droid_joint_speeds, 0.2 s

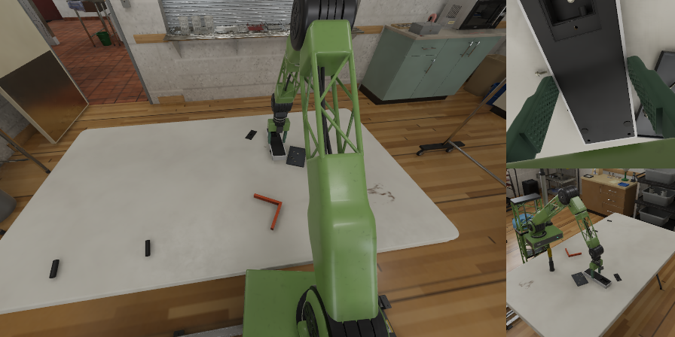R joints -7 46 102 0 32 -1, 869 92 41, 1 1 -100, 12 -99 -1, 74. Torso joints 587. Base. Head 2 48. Camera 19 197 747, 67 2 -74, 3 -100 0

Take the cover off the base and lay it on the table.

[0.01, 0.00, 0.01, 0.00, -0.02, -0.01, 0.29, 0.000, 0.000, 0.000, 0.00, 0.00, 0.00]
